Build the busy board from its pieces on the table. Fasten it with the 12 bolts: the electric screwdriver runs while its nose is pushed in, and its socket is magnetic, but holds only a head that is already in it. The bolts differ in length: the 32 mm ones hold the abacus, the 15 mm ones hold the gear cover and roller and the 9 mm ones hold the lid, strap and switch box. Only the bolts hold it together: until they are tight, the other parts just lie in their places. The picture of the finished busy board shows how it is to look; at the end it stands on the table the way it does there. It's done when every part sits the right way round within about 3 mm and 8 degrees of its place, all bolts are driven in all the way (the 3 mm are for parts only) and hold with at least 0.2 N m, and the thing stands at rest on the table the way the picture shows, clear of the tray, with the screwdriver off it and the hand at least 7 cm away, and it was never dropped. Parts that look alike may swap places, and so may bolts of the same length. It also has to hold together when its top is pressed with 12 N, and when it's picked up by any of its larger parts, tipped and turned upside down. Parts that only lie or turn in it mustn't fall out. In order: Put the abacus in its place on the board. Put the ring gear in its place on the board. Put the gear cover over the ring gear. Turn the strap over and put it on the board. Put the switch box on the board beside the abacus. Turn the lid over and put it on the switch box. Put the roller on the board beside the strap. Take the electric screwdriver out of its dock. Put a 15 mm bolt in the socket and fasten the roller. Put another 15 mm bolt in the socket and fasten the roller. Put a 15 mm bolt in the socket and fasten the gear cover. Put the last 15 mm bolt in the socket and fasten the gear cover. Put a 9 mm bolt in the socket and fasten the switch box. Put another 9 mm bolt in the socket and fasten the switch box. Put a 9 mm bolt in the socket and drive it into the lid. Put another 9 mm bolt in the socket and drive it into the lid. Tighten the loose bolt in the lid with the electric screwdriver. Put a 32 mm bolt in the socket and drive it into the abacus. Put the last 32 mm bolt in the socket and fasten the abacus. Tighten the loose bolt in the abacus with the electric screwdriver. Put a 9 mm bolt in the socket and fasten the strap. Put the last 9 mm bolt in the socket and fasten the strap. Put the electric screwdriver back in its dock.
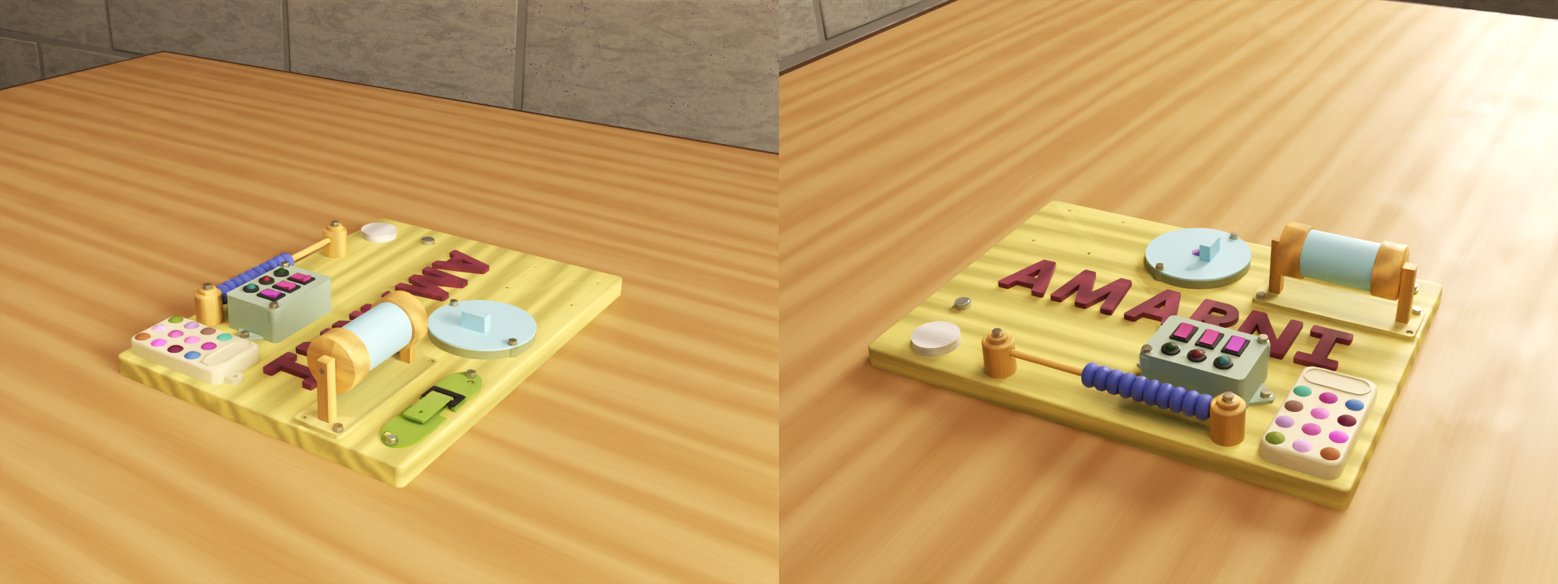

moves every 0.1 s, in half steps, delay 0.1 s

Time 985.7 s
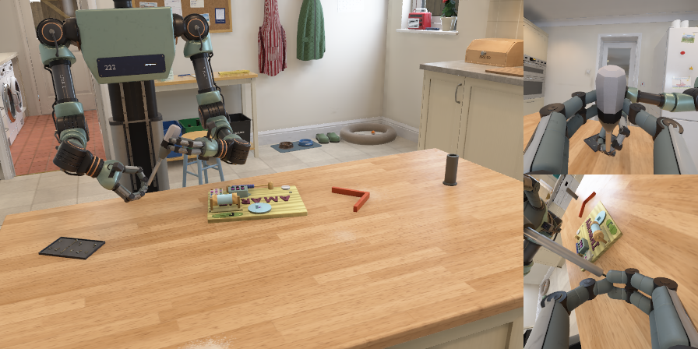C520 R408629569577557527481562424000t500494629i512503630m488503630e337595630 L428596580419470449448497585027t500522644i512477646m488477646e450599682

R498502501t500495500i500506500m500507500 L503488503
R494504500t500491501i500511500m500511500 L515476506501500498500
R492506500t500491501i500510501m500511501 L530468512502500494500
R496506501m500507501 L558476515506500487500
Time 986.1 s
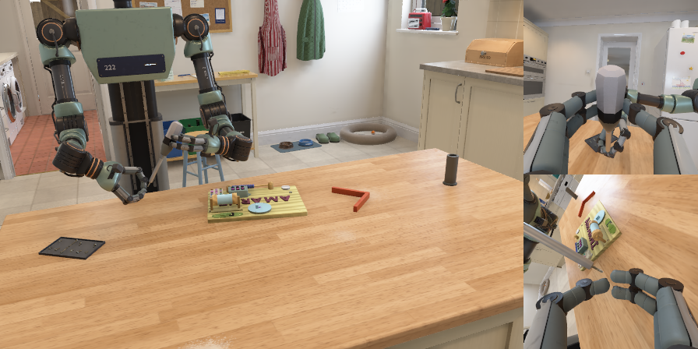C520 R407630569577557527481562424005t500488630i512510630m488510630e337595629 L431593580419471449448497585027t500522644i512477646m488477646e451599683

L583492516512500478500
L597502518514502471500
Ri500501500 L596504519514502471500
L594502519514500471500
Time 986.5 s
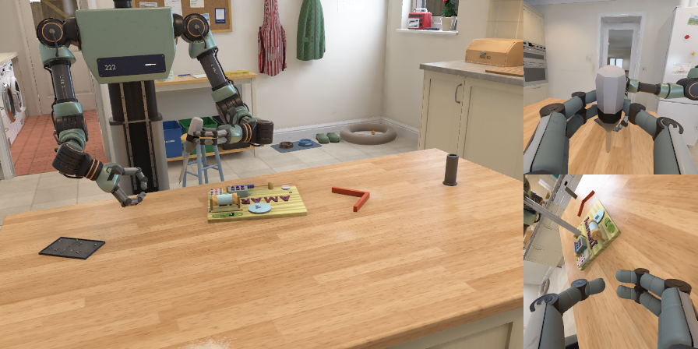C520 R407631569577557527481562424013t500484630i512514631m488515631e336595629 L449593584415491448448499586027t500522644i512477646m488477646e467594686

L590502520514500471500
L589502522514502471500
L587510521514502471500
R498498501 L568534516512500478500
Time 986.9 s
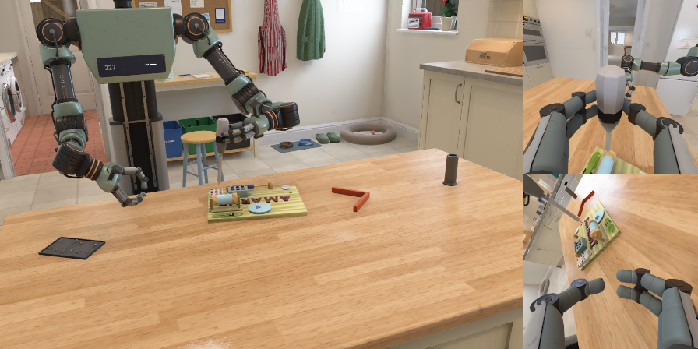C520 R407631569577557527481562424014t500484630i512515631m488515631e336595629 L470595588415515449449501586027t500522644i512477646m488477646e483585688

L541562511508500486500
L515562506
L501546502
L497524503
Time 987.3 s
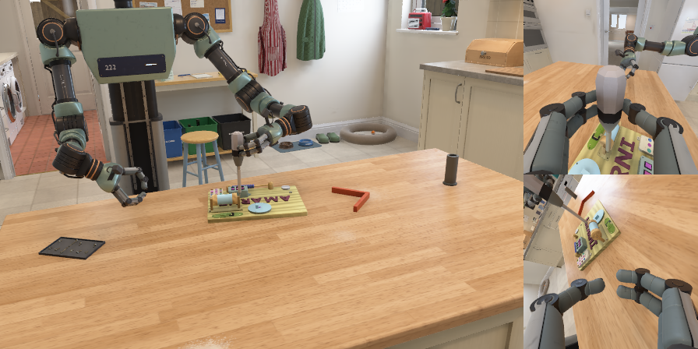C520 R407631569577557527480562424014t500484630i512515631m488515631e336595629 L479607590417525450449502586027t500522644i512477646m488477646e487583686

hold
hold
hold
hold
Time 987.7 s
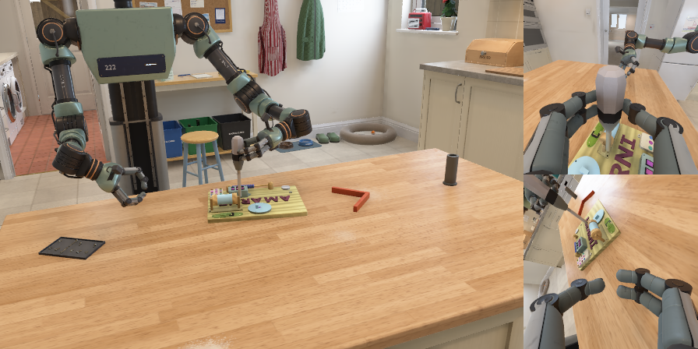C520 R407631569577557527481562424014t500484630i512515631m488515631e336595629 L479610590417525450449502586027t500522644i512477646m488477646e486583685

hold
hold
hold
hold
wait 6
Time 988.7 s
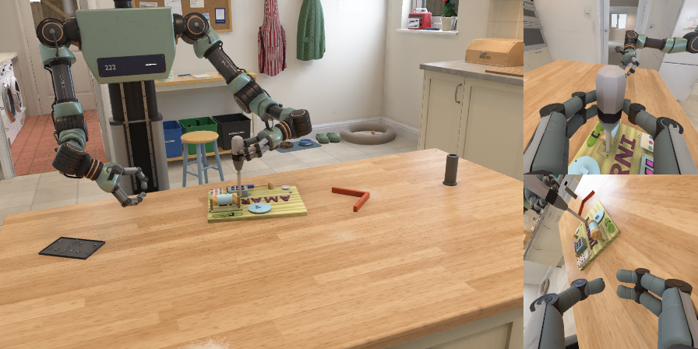C520 R407631569577557527481562424014t500484630i512515631m488515631e336595629 L479610590417525450449502586027t500522644i512477646m488477646e486583685

hold
hold
hold
hold
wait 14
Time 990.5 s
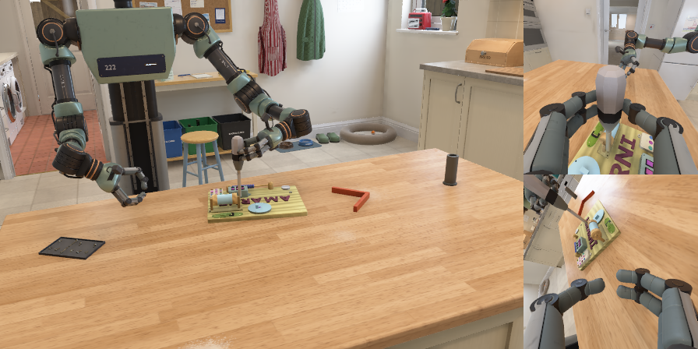C520 R407631569577557527481562424014t500484630i512515631m488515631e336595629 L479610590417525450449502586027t500522644i512477646m488477646e486583685

hold
hold
hold
hold
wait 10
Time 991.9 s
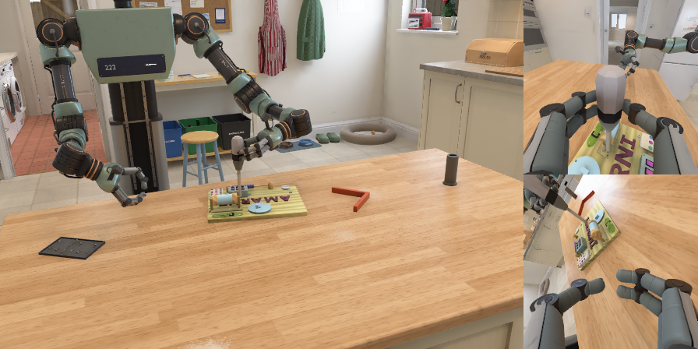C520 R407631569577557527481562424014t500484630i512515631m488515631e336595629 L479610590417525450449502586027t500522644i512477646m488477646e486583685

hold
hold
hold
hold
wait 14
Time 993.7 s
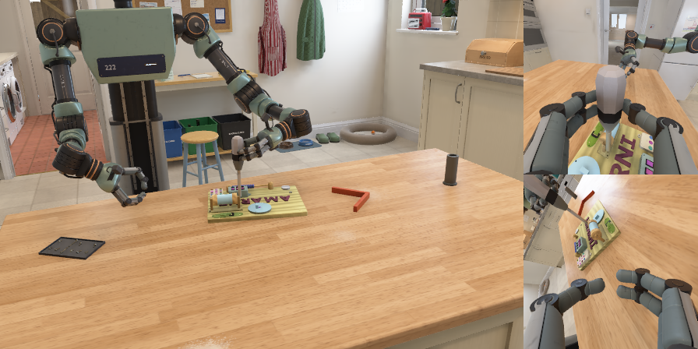C520 R407631569577557527481562424014t500484630i512515631m488515631e336595629 L479610590417525450449502586027t500522644i512477646m488477646e486583685

hold
hold
hold
hold
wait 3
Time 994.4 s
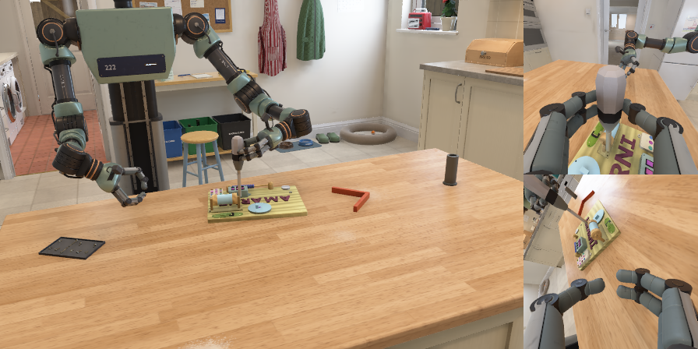C520 R407631569577557527481562424014t500484630i512515631m488515631e336595629 L479610590417525450449502586027t500522644i512477646m488477646e486583685

hold
hold
hold
hold
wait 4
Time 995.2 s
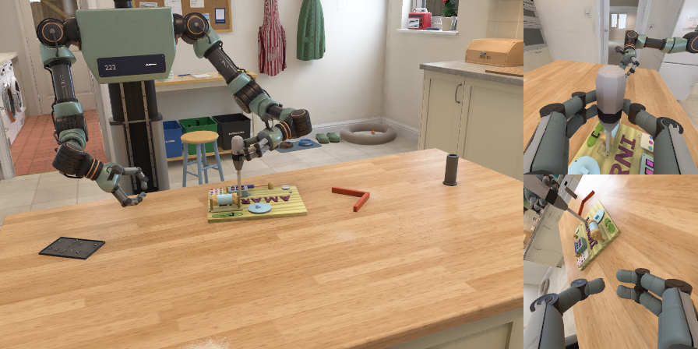C520 R407631569577557527481562424014t500484630i512515631m488515631e336595629 L479610590417525450449502586027t500522644i512477646m488477646e486583685

hold
hold
hold
hold
hold
